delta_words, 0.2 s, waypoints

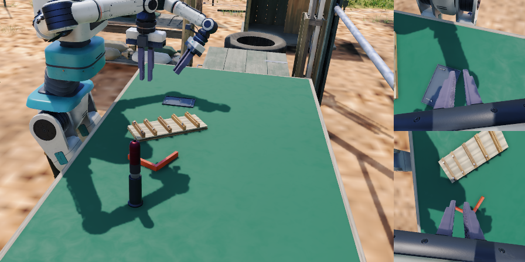R -149 553 1425, 0 100 1, 97 0 -24, 18. L -53 706 1922, -55 81 -18, -31 0 95, 18. Base. Camera 1598, 3 47 88, 100 -6 0

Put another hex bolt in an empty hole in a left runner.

R right 1 up 2 tipnear 1 L right 6 down 19 near 7 tipnear 2 ccw 17 tipleft 4 B500500499
